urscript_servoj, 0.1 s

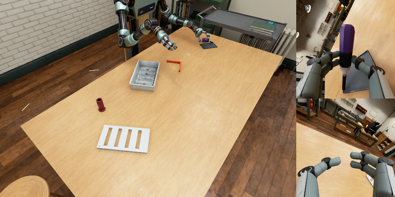R joints 30 29 106 16 -67 73, 701 -399 326, 92 -14 -36, 6 -87 49, 20, tips 0 -19 129, 12 18 131, -12 18 131. L joints -5 27 98 61 -22 -8, 611 316 73, 92 -27 -27, -36 -39 -85, 24, tips 0 21 146, 12 -20 147, -12 -21 146. Torso joints 651. Base. Camera 1200 -1226 877, -45 52 -72, 76 65 -1
servoj([0.5243, 0.5084, 1.8417, 0.2782, -1.1613, 1.2826]) # right
rq_move(216) # right
set_thumb([0.000, -0.019, 0.129]) # right
set_index([0.012, 0.018, 0.131]) # right
set_middle([-0.012, 0.018, 0.131]) # right
servoj([-0.0813, 0.4685, 1.7067, 1.0650, -0.3864, -0.1356]) # left
rq_move(206) # left
set_thumb([0.000, 0.021, 0.146]) # left
set_index([0.012, -0.020, 0.147]) # left
set_middle([-0.012, -0.021, 0.146]) # left
set_torso([0.651])
set_base([0.000, 0.000, 0.0000])

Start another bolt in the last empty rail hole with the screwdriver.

servoj([0.5235, 0.5098, 1.8423, 0.2794, -1.1605, 1.2836]) # right
set_thumb([0.000, -0.018, 0.129]) # right
set_index([0.012, 0.017, 0.131]) # right
set_middle([-0.012, 0.017, 0.131]) # right
servoj([-0.0769, 0.4254, 1.7422, 0.9352, -0.4117, -0.0397]) # left
rq_move(236) # left
set_thumb([0.000, -0.003, 0.135]) # left
set_index([0.012, -0.002, 0.139]) # left
set_middle([-0.012, -0.003, 0.139]) # left
